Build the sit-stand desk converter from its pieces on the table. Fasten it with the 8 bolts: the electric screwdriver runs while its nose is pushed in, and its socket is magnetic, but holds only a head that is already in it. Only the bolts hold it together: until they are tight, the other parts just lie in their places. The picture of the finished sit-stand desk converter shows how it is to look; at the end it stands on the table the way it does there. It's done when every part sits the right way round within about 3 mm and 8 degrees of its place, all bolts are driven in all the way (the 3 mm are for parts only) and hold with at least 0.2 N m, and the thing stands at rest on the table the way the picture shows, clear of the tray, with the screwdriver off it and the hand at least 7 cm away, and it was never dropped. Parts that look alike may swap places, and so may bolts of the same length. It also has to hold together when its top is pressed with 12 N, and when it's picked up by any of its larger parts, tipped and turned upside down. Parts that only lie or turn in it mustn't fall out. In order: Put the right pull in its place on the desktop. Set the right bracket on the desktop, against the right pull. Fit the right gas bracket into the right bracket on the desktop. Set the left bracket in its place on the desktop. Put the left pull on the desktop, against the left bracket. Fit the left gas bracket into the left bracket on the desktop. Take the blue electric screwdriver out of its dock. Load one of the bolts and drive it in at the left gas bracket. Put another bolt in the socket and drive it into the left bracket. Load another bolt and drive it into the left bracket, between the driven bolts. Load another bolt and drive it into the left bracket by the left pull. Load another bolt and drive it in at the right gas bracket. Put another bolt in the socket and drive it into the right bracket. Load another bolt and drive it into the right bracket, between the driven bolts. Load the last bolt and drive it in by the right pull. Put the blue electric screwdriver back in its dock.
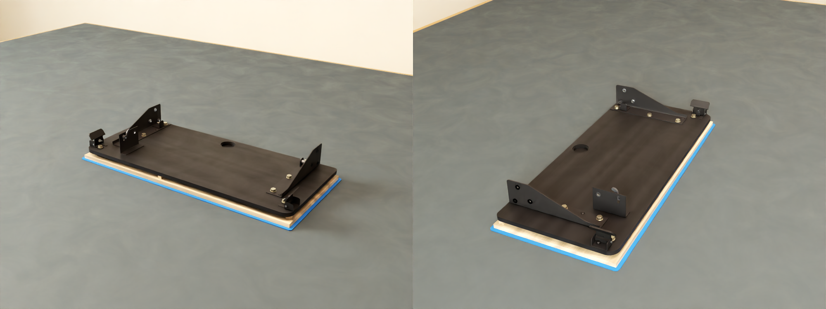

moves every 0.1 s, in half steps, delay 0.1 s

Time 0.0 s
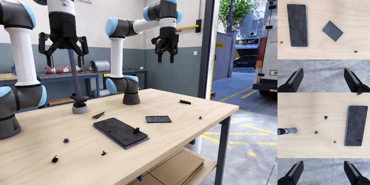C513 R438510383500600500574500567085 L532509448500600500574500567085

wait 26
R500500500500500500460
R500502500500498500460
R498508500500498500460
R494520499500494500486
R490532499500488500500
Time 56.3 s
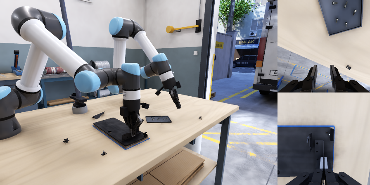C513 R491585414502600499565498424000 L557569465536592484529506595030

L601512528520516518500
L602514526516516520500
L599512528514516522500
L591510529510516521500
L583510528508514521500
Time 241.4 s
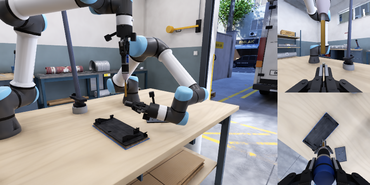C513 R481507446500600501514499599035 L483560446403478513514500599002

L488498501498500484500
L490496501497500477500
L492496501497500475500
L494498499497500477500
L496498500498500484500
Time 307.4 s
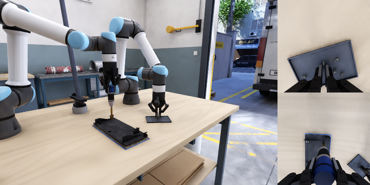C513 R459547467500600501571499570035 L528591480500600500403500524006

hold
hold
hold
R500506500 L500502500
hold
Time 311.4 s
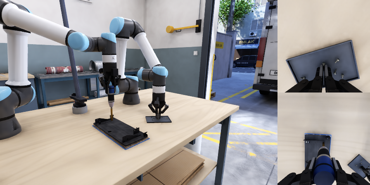C513 R459549467500600501571499570035 L528592480500600500403500524002

hold
hold
hold
hold
hold
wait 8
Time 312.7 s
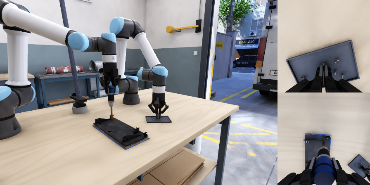C513 R459549467500600501571499570035 L528592480500600500403500524002

hold
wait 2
L500500500
R500504500 L500498500
R500498500 L500494500
R500488500 L496486498498502502500
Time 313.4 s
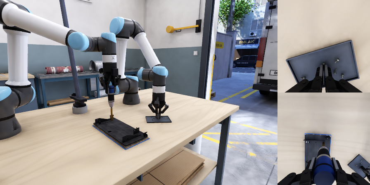C513 R459548467500600501571499570035 L528592480500600500403500524002

R500478498 L491476495495506505500
R502460496500498500500 L483470490492512513500
R509446493500494500500 L474466483487520521500
R516438486500486500500 L463464475483528528500
R525430477500478500500 L455464469478534534500
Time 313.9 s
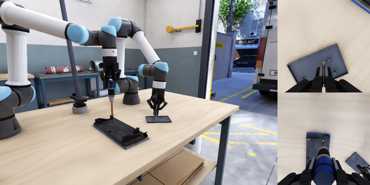C513 R460539466500600501569499572035 L523584477489599493407492536002

R538420466500472500500 L450464464475538539500
R547418459500466500500 L446464459473540541500
R552418454500462500500 L445464457473542543500
R552420456500460500500 L443466455473542545500
R549420458500460500500 L443468455473542545500
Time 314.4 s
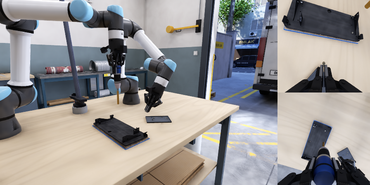C513 R471518456500600501544499590035 L509575466451586483433476570002

R543426463500462500500 L445470455471542545500
R534442468498470500500 L447468457471542545500
R525462475500478500500 L446468459473542545500
R518482482500484498500 L444470461473542543500
R511496489500492500500 L446472463475540543500
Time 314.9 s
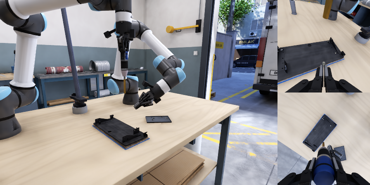C513 R480502447499600501516499599035 L493566455417556491476480595002

R504500496 L452472466477538542500
R500502498 L457474469480534536500
R500500500500500498500 L467480474482528530500
L474488481487520523500
L485496490492510513500
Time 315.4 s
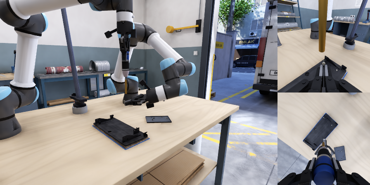C513 R481503446500600501514499599035 L482559447405528510510497599002

L492498497497506508500
hold
L498502500
R500498500
hold
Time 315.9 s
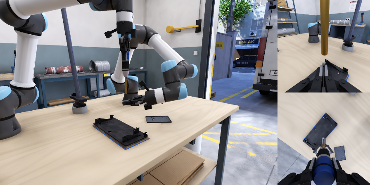C513 R481503446500600501514499599035 L480559446404524514514500599002

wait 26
R498500500
R498502500
R496506500
R490514501
R484520502
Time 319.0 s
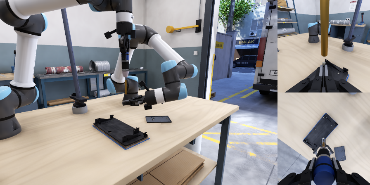C513 R481504446500600501514499599035 L480559446404524514514500599002

R482522502
R484522502
R490518503
R494512501
R496506500 L500498500
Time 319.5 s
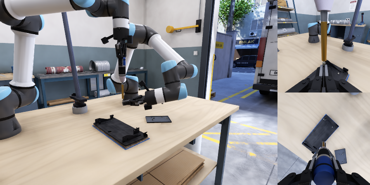C513 R477510447500600501514499599035 L480559446404524514514500599002

R498504500
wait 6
R500500500
hold
R500502500
R500502500500506500500
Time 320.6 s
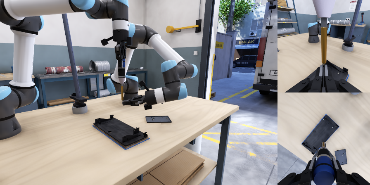C513 R477511447500600501514499599035 L480559446404524514514500599002

R500500500500522500500
R502500500500534500500
R502500500500538500500
R502500500500538500500
R502500500500538500500
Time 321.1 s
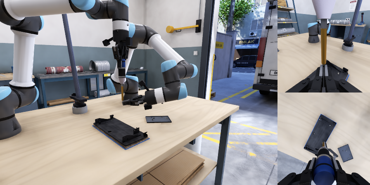C513 R477512447500600501538499592035 L480559446404524514514500599001

R502500500500538500500
R502500500500538500500
R500500500500540500500
R500500500500540500500
R500500500500538498500
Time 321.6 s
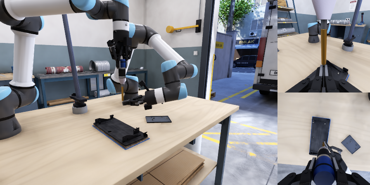C513 R477512447500600501569499572035 L480559446404524514514500599001

R500502500500538500500
R500500502500538500500
R500500502500538500500
R500500502500538498500
R500502500500538498500
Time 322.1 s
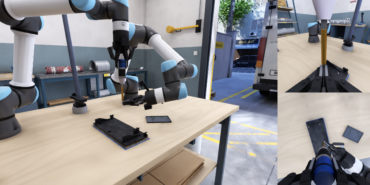C513 R477512447500600501591499542035 L480559446404524514514500599002

R502500500500536500500
R502500500500538500500
R500500500500538498500
R500500500500538498500
R500500500500524500500
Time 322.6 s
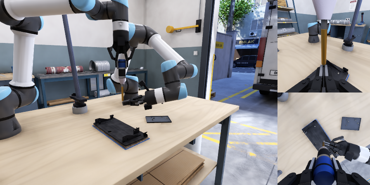C513 R477512447501600500600499507035 L480559446404524514514500599002

R500500500500492500500
R500500500500476498500
hold
R500500500500496500500
hold
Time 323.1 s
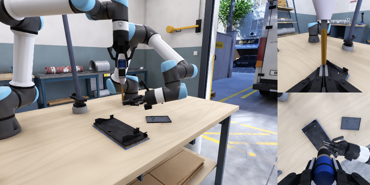C513 R477512447501600500599499511035 L480559446404524514514500599002

hold
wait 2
L500500500500500500514
L500500500500500500504
hold
hold
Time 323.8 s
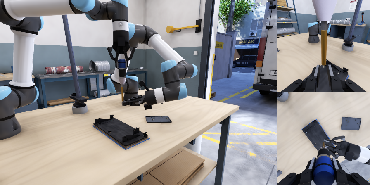C513 R477512447501600500599499511035 L480559446404524514514500599008

R500496500
R502492500
R502484500
R502476500 L504498500
R502474500 L508496499
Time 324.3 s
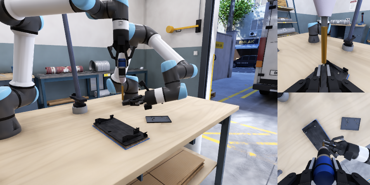C513 R477510447501600500599499511035 L480559446404524514514500599010

R500480502 L516494498
R500486502 L519494496
L517496496
R500496500 L510498499
L504498500
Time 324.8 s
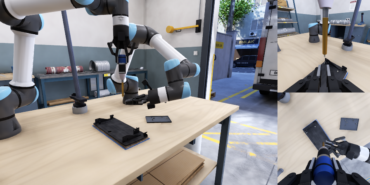C513 R477507447501600500599499511035 L484558446404524514514500599010

hold
hold
hold
hold
hold
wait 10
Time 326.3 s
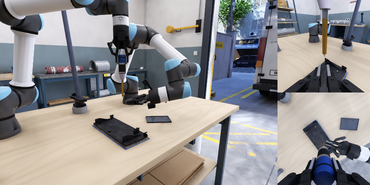C513 R477507447501600500599499511035 L485557446404524514514500599010

hold
hold
hold
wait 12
R500500500 L502500500500500500505
R496502502500498500500 L504502502500500498500
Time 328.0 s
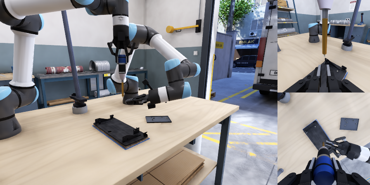C513 R477507447501600500599499511035 L485557446404524514514500599010

R488510503500492500500 L509504507499498494500
R477520509500484500500 L521508513500498486497
R468532514500476500500 L536514522499498478500
R453546521500466500500 L553522532498496466500
R443556525500458500500 L564526542499494458500
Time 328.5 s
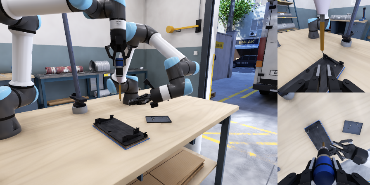C513 R473512449501600501597499523035 L489559449407534512513499599012

R436564531500454500500 L575530547498494449500
R436568531500454500500 L582534552497494443500
R442566529502458500500 L586534556497494439500
R453560525502466500500 L588534557497492439500
R466550518500476500500 L588534555499492439500
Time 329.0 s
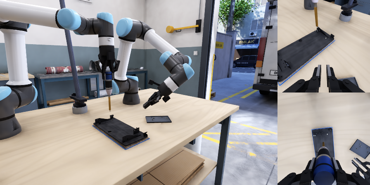C513 R457530457501600501580499560035 L510568462430571506506497600012

R478540512500484502500 L588534553499494441500
R489530507500492502500 L590536553497494439500
R498522502 L584536552499494443500
R500512500 L573534547500494450500
R500506500 L558532537499496458496
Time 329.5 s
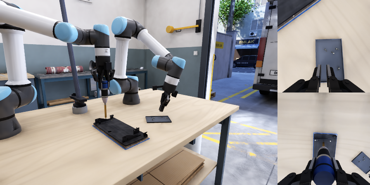C513 R452541460500600502572499570035 L534578476474597501497498600012

L543530527498498466500
L526526517499498478500
L513522512501500488500
L504518504501500494500
L500512502
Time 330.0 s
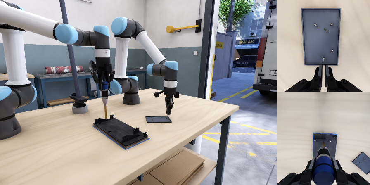C513 R452542460500600502572499570035 L544585483499600500494500600006

hold
L500502500
hold
hold
hold
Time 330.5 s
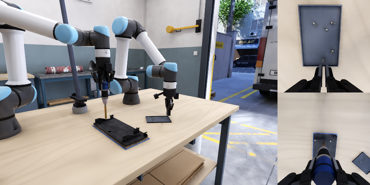C513 R452542460500600502572499570035 L544587483500600500494500600006

hold
hold
hold
hold
hold
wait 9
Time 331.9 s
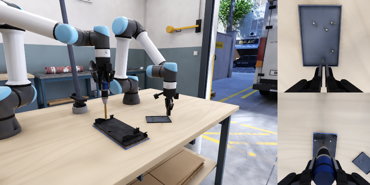C513 R452542460500600502572499570035 L544587483500600500494500600006

hold
hold
hold
hold
hold
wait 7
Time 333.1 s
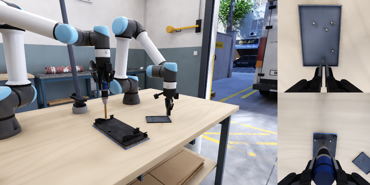C513 R452542460500600502572499570035 L544587483500600500494500600006

L500500500500500500506
R500500500 L498502500
R500502502 L496504500500502500500
R498506504 L492508499500504500500
R498510504 L492512499500506500500
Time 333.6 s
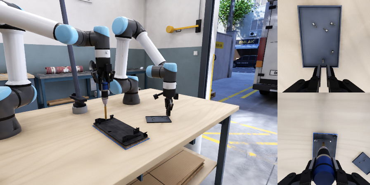C513 R451542460500600502572499570035 L543587483500600500495500600012

R498510504 L492514499500506500500
R498508502 L492514499500506500500
R498506502 L494512499
R500502500 L498510500
R500500500
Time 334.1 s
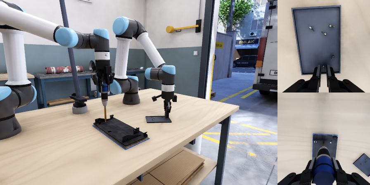C513 R451545461500600502572499570035 L542591483500600500500500600012

L500502500
hold
L500500500500500500495
hold
hold
hold
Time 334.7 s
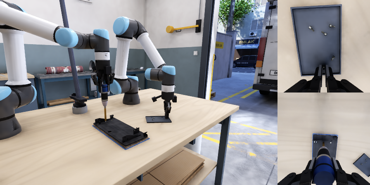C513 R451545461500600502572499570035 L542591483500600500500500600006

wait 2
L498498498
L495498495
L491498493
L491500493
L491500493
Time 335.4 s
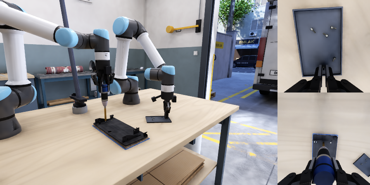C513 R451545461500600502572499570035 L540591482500600500500500600006

L495502495
L498502498
hold
hold
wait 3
L500500500500500500506
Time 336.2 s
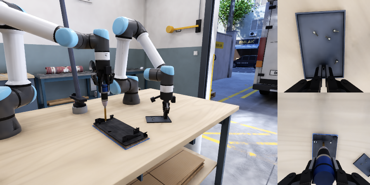C513 R451545461500600502572499570035 L539591481500600500500500600006

hold
hold
hold
hold
L502500500
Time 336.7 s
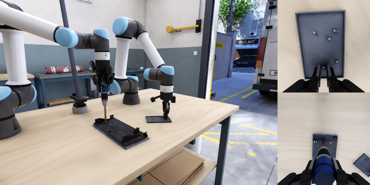C513 R451545461500600502572499570035 L539591481500600500500500600012

L504498500
L510496499
L514496500
L510498501
L504498500
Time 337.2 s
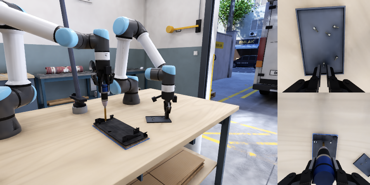C513 R451545461500600502572499570035 L542591481500600500500500600012

hold
hold
L500500500500500500496
hold
hold
hold
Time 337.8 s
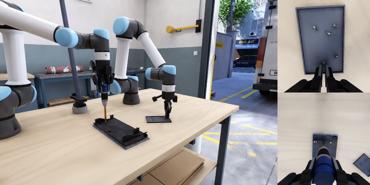C513 R451545461500600502572499570035 L542591481500600500500500600006

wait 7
R500500500
R500502500
R500502500
R500502500
hold
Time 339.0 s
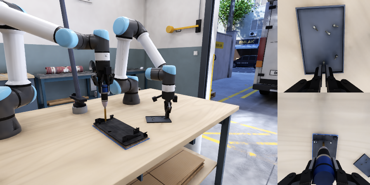C513 R451546461500600502572499570035 L542591481500600500500500600006

R500502500
hold
R500502500
R500502500
R500502500
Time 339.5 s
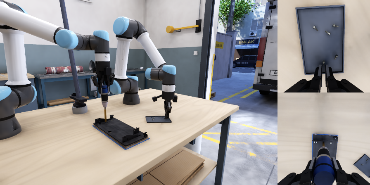C513 R451547461500600502572499570035 L542591481500600500500500600006

R500502500
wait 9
R500504500
hold
R500506500
hold
hold
R500506500
hold
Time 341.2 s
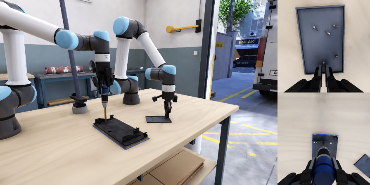C513 R451547461500600502572499570035 L542591481500600500500500600006

hold
hold
R500506500
hold
hold
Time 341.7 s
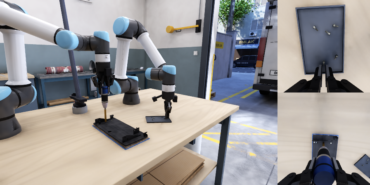C513 R451548461499600502572499570035 L542591481500600500500500600006

hold
hold
hold
hold
R500506500
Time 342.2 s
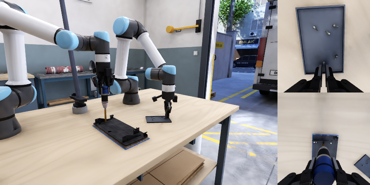C513 R451548461499600502572499570035 L542591481500600500500500600006

L500502500
L500504500
hold
R500506500 L500502500
L500504500
